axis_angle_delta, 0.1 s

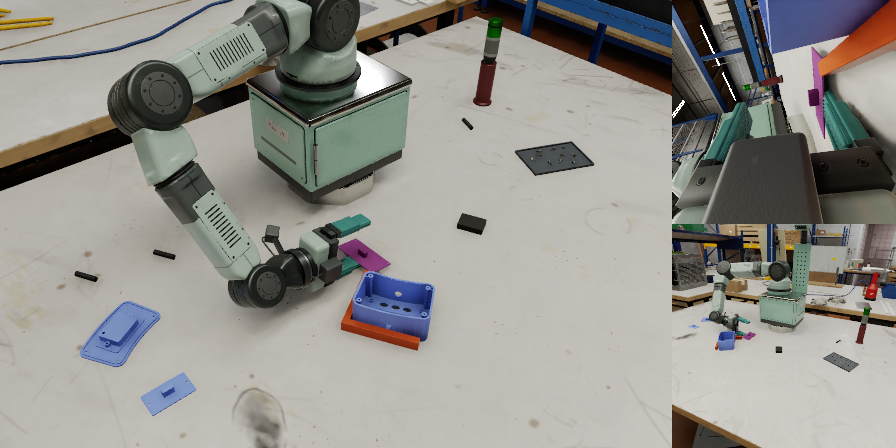R 240 -130 55, -4 99 -16, 1 -16 -99, 80. Camera 875 -688 816, -59 48 -65, 63 78 0

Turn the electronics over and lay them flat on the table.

position: 0.0 -0.3 -0.1; rotation: 0.54 0.10 0.84 0.1; gripper: 8.0
